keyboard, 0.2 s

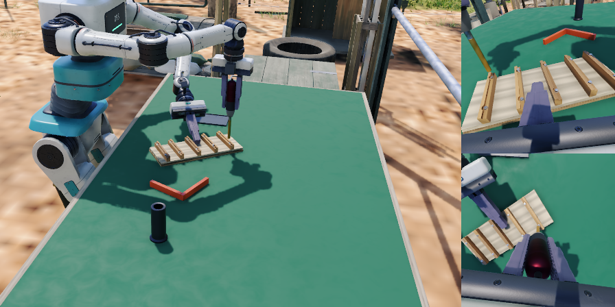R 39 657 1587, 1 100 1, 97 -1 -24, 33. L -74 807 1605, 30 45 -84, -94 0 -34, 0. Base. Camera 1598, 3 47 88, 100 -6 0

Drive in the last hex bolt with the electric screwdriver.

R> a17 r7 s8 x33
